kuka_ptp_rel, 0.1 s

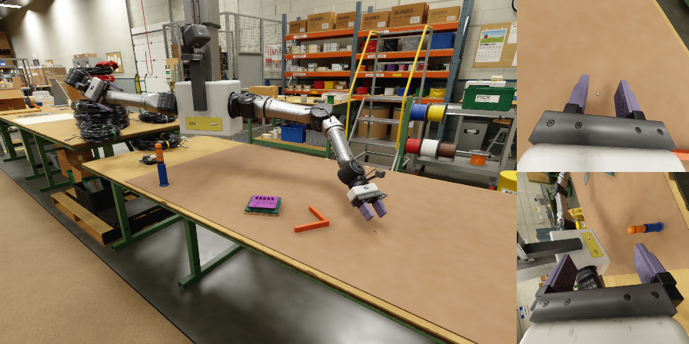R joints 123 78 -102 115 -21 78 6, 365 -280 425, -20 84 -50, 44 -38 -82, 92. L joints 66 82 -99 63 40 -14 -109, 480 824 68, 64 50 -58, 61 -79 -1, 43. Torso joints 265. Base. Camera 1393 707 537, -89 -29 -35, -30 96 -2

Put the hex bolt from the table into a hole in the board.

R: PTP_REL {A1 -0.02, A2 -0.09, A3 0.00, A4 -0.08, A5 0.01, A6 -0.04, A7 -0.05}
L: PTP_REL {A1 -1.17, A2 -0.83, A3 0.44, A4 -1.30, A5 -1.29, A6 0.76, A7 1.59}
L: GRIP(39.7)
